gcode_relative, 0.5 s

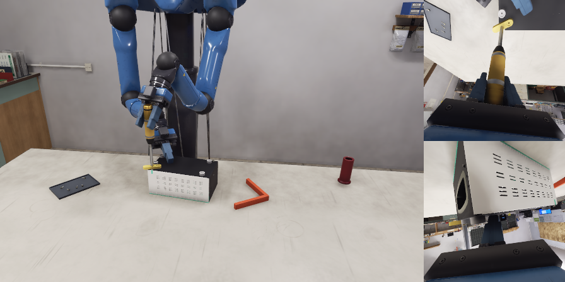R 533 89 114, 78 45 -44, -50 87 0, 0. L 595 29 264, 60 -22 -77, 34 94 0, 34. Base. Camera 1505 341 609, -91 -10 -39, -11 99 1

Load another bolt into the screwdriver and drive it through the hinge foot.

T1 G91 G1 X0.5 Y-0.2 Z-1.0 A0.0 B0.0 C0.0 S0.2
T2 G91 G1 X-3.2 Y-1.1 Z-1.0 A0.0 B0.0 C0.0 S24.3
